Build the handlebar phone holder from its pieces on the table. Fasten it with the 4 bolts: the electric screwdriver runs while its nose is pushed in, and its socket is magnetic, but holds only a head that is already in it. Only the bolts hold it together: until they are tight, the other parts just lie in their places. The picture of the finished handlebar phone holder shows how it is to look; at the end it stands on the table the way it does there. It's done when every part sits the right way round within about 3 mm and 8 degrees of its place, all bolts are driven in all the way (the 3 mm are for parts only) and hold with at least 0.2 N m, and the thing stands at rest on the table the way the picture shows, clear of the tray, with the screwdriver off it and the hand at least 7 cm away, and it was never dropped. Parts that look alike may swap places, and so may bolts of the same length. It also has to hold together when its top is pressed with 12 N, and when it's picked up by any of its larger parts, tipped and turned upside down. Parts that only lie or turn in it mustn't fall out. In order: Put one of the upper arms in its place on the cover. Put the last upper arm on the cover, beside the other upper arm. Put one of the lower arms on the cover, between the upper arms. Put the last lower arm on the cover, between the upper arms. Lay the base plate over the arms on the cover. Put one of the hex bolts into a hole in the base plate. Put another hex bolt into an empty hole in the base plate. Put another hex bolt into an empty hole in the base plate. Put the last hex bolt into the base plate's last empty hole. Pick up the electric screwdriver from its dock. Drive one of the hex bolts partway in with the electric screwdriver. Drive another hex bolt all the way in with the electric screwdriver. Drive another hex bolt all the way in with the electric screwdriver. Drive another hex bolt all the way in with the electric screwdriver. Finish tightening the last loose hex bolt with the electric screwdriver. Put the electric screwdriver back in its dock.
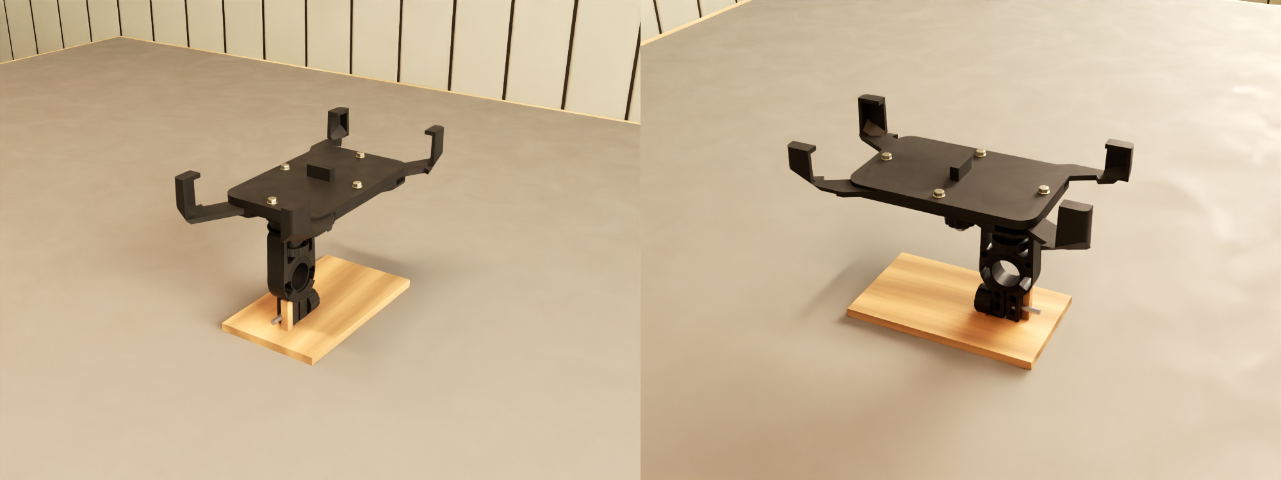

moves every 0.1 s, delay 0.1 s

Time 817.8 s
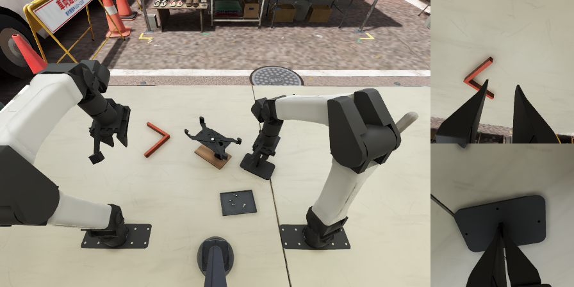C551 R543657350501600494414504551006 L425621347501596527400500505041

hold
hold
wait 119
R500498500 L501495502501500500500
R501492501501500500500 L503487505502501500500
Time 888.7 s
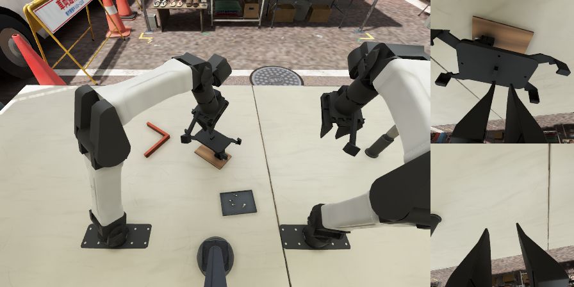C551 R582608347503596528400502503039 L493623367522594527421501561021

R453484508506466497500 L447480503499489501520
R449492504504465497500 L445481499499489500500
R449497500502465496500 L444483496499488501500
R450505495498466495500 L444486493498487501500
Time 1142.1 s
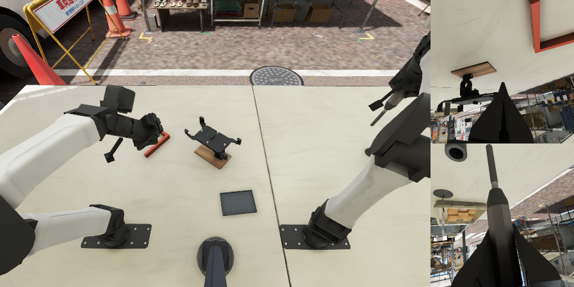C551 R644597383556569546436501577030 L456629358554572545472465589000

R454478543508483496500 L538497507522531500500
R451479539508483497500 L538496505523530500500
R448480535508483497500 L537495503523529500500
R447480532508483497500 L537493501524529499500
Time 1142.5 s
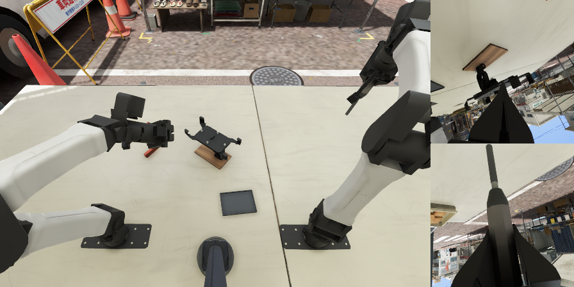C551 R625596396544569558420500560030 L469627360570559539506440579000

R446481530508483497500 L538491501525528499500
R445481527508483497500 L539491500525527498500
R444481524509483498500 L540492500524525498500
R443479522509483499500 L534496501519519498500
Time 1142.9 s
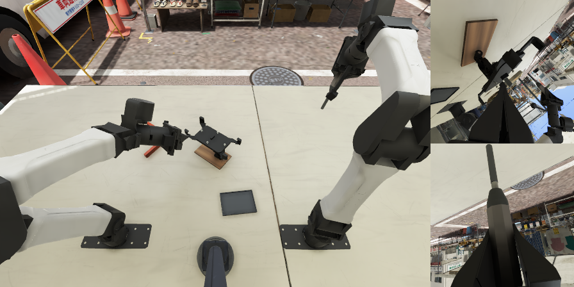C551 R606597403531569565410500543030 L482624361582548530527420554000

R442478519509483499500 L525501502513513498500
R440475516509483499500 L515508504507506499500
R439473513509483499500 L509512505
R439474510509483500500 L505512504500499500500
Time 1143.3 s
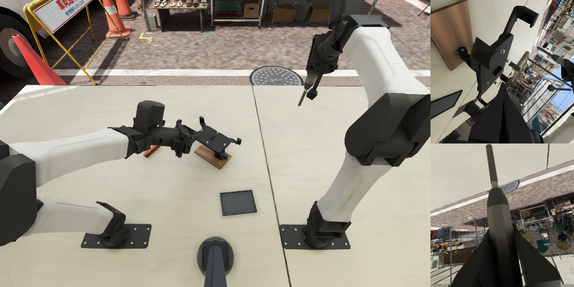C551 R584596408516569571402500522030 L492623362589540523532411531000

R439478507509483501500 L502509503500499500500
R439480504509483501500 L501506501
R439479503509483501500
R439479501509483501500
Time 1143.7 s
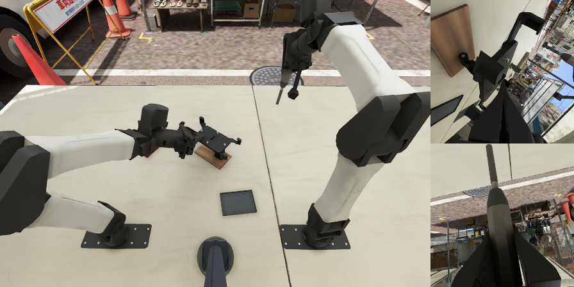C551 R561595408499568573400499499030 L493626364588540524532410531000

R438477499509483502500
R439475495509483503500
R441474493509483503500
R441475488509483503500
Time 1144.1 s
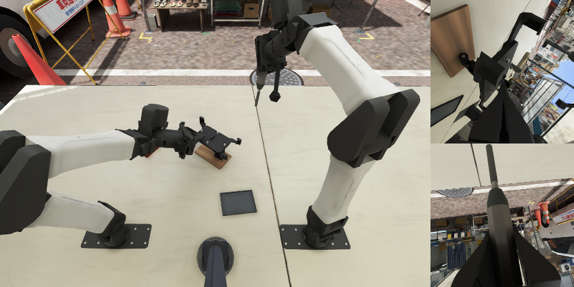C551 R539594404483568571403499477030 L493627364588540524532410531000

R439475485508483503500
R438476481508483504500
R439477479508483505500
R441478475508483505500
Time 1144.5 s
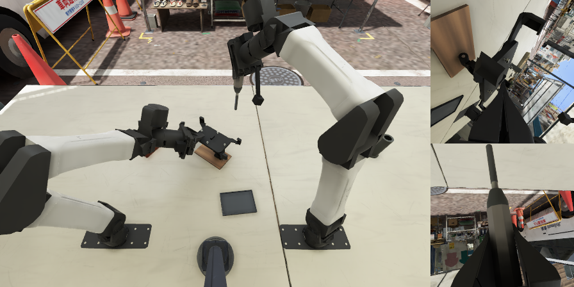C551 R515593395465568565411499454030 L493627364588540524532410531000

R442477472508483505500
R446477470508484505500
R451477471508485506500
R462479477508488507500
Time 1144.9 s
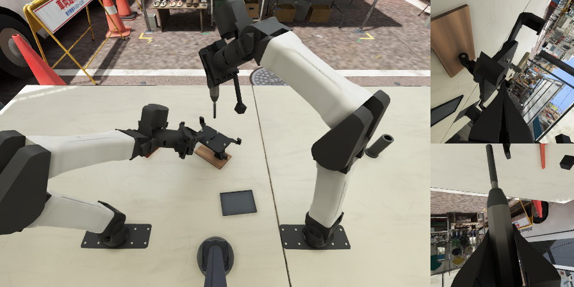C551 R496593382452567556423499436030 L493627364588540524532410531000

R471482484507491507500
R482486492507494506500
R489487498
R493484502
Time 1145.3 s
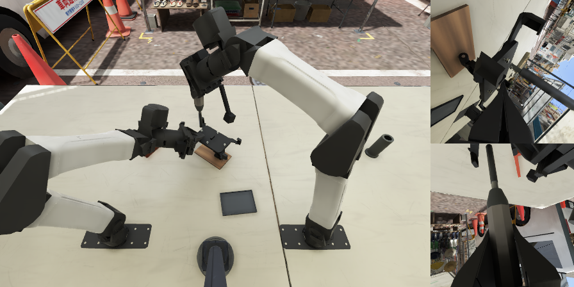C551 R488594375446567551430499428030 L493627364588540524532410531000

R494480504
R493477504
hold
R494475505
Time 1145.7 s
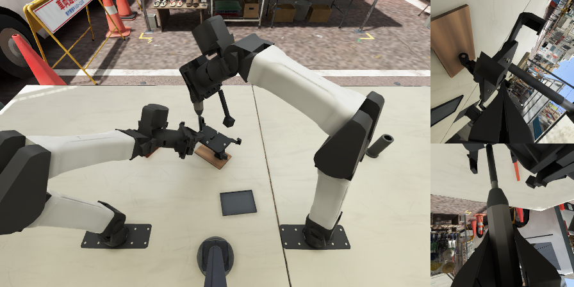C551 R487597374446567551431499428030 L493627364588540524532410531000

hold
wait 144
R496476507507500507500
R498480509506501506500
R498482511505501506500
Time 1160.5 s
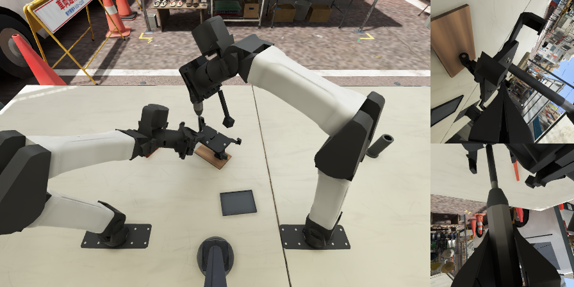C551 R487598375446567551431499428030 L493627363588540524532410531000

R498482513
R498482512505501507500
R496481509
R494482506
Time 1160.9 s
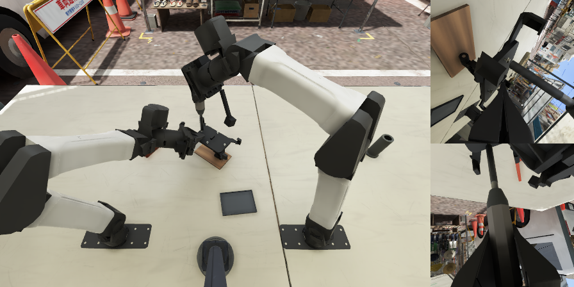C551 R489598376447568551430498429030 L493627363588540524532410531000

R492482504
R493483505506500505500
R494483507505500505500
R495483509
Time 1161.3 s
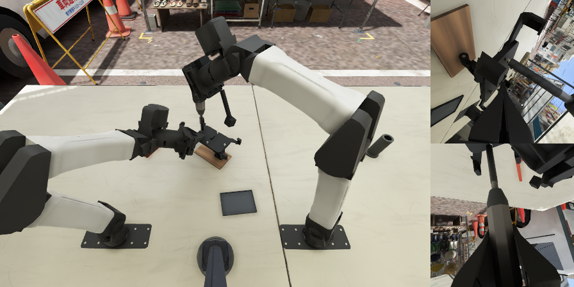C551 R489599376447568551430498429030 L493627363588540524532410531000

R495483508
R496482507
R497481506506500505500
R496481504
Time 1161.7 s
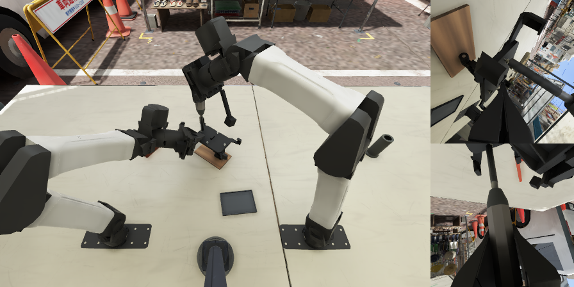C551 R489599377447568550430498429030 L493627363588540524532410531000

R493482502
R492483502
R491484503505500505500
R492484503
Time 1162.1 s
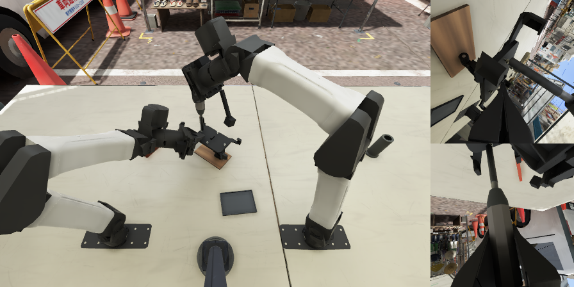C551 R488599376447568551430498429030 L493627363588540524532410531000

hold
hold
hold
hold
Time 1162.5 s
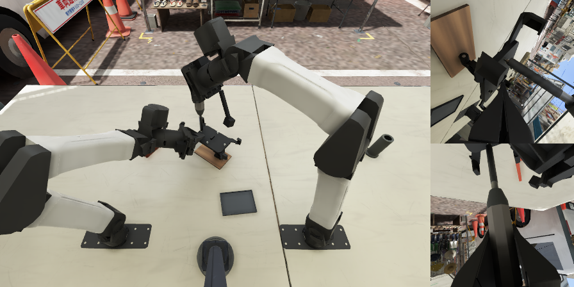C551 R488599376447568551430498429030 L493627363588540524532410531000

hold
hold
hold
hold
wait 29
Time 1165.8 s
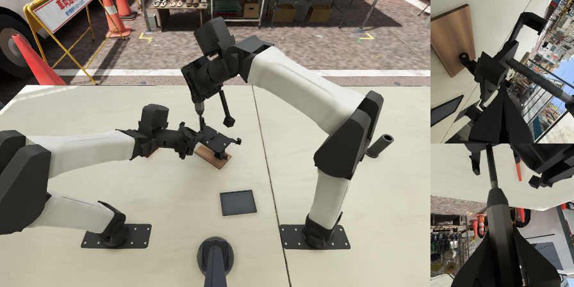C551 R488599376447568551430498429030 L493627363588540524532410531000

hold
hold
hold
hold
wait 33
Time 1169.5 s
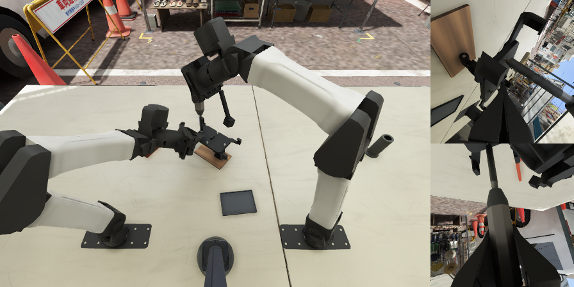C551 R488599376447568551430498429030 L493627363588540524532410531000

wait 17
R494484503
R495482501505499505500
R495482501
hold
R495483503
R495484505
R496483506505500505500
R497481505
R498481504
R498481504
R497482503
R495484503
R495484504
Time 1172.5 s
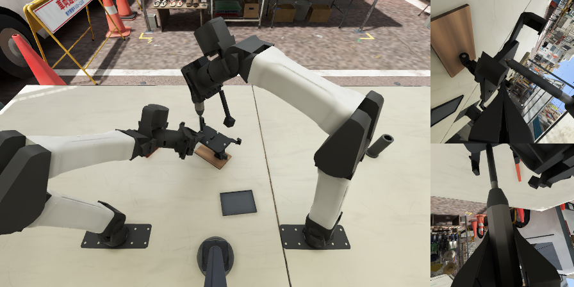C551 R488599376446568550430498428030 L493627363588540524532410531000

R495484504
R495484504504500504500
hold
R495484504
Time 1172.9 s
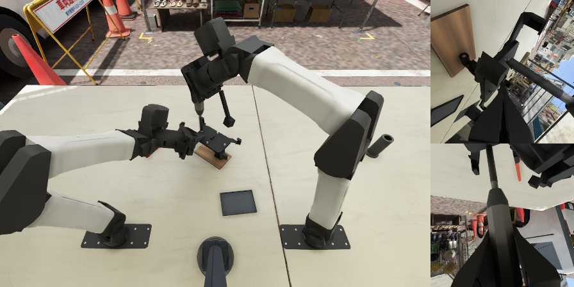C551 R488599376447568550430498428030 L493627363588540524532410531000

hold
hold
hold
hold
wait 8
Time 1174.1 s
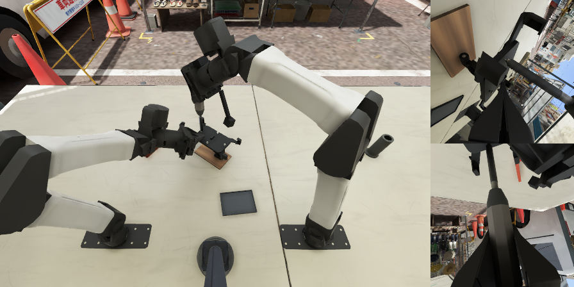C551 R488599376447568550430498428030 L493627363588540524532411531000

hold
hold
hold
hold
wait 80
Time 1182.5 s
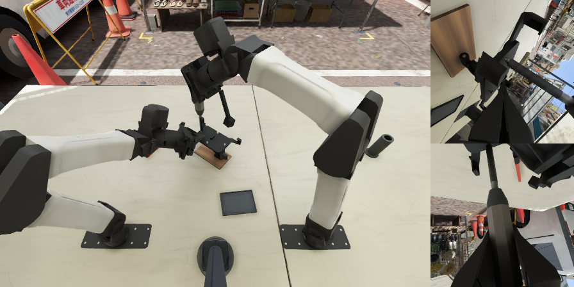C551 R488599376447568550430498428030 L493627363588540524532411531000

hold
R495485504 L500502500
R496486503504500504500 L499503500
R497489502503500503500 L500504499
R497493500502500502500 L501505499
R499500498500500501500 L500506501
R502510497497500498500 L500506501500499501500
